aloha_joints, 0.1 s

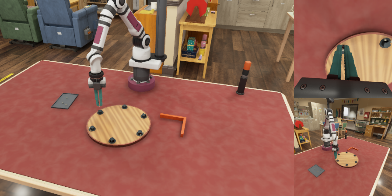R joints 21 32 117 -5 33 -55, 340 -123 58, 4 1 -100, -39 92 -1, 6. Camera 1225 368 724, -81 -22 -54, -27 96 1
[0.366, 0.566, 2.048, -0.086, 0.568, -0.961, 0.08]

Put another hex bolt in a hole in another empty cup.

[0.377, 0.596, 2.068, 0.012, 0.488, -1.028, 0.00]
